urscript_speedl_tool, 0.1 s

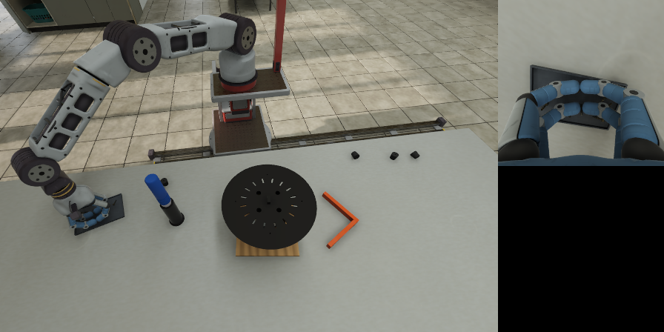R -509 661 318, 5 100 -6, -79 0 -62, 0, tips 18 -9 129, 18 7 129, -18 9 130, -18 -9 129. Base. Camera 672, -2 78 62, 100 3 0

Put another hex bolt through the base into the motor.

speedl(in_tool([0.007, -0.001, -0.080, 0.09, 0.01, 0.01]), a=5)
rq_move(254)
set_thumb([0.000, 0.000, 0.000])
set_index([0.000, 0.000, 0.000])
set_middle([0.000, 0.000, 0.000])
set_ring([0.000, 0.000, 0.000])
set_base([0.000, 0.000, 0.00])
